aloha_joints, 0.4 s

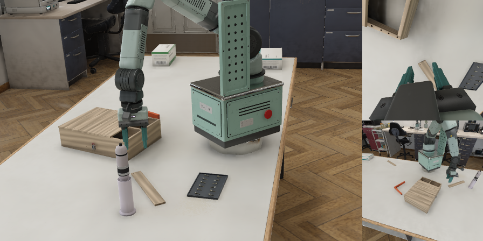R joints -68 47 24 117 -45 25 153, 23 389 98, 0 0 -100, -44 -90 0, 50. Camera -1368 1002 772, 81 -46 -37, -51 -86 -5
[-1.182, 0.823, 0.416, 2.047, -0.781, 0.435, 2.675, 0.53]

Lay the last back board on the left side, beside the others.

[-1.390, 0.920, 0.421, 1.932, -0.799, 0.462, 2.622, 0.53]
